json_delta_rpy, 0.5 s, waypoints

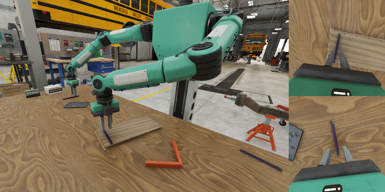R 457 -718 793, 1 1 -100, -1 -100 -1, 40. L 592 -64 822, 1 0 -100, -96 28 -1, 22. Base. Camera 883 384 1155, -74 -59 -33, -64 77 4

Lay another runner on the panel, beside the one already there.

{"right": {"position": {"x": -0.1, "y": -0.1, "z": 0.2}}, "left": {"position": {"x": -0.6, "y": -1.3, "z": 24.5}, "rotation": {"roll": 0.1, "pitch": 0.1, "yaw": 0.0}, "grip": 0.27}}
